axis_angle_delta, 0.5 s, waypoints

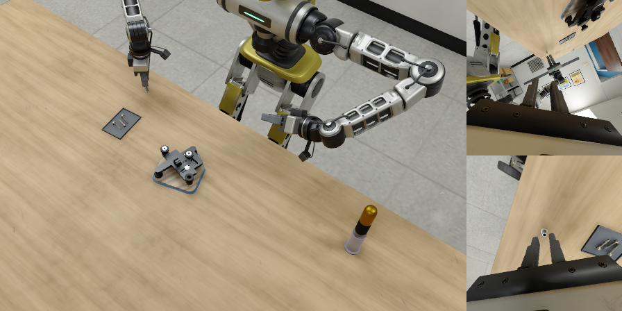R 324 -294 51, 1 0 -100, 76 64 0, 20. L 300 198 183, 1 -94 -35, 77 -22 61, 23. Base. Camera 1108 647 1228, -49 -34 -80, -60 80 2

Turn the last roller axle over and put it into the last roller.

right position: 0.0 0.0 -3.1; rotation: 0.26 -0.95 -0.17 0.1
left position: 0.0 0.0 0.0
base: 0.0 0.0 0.0
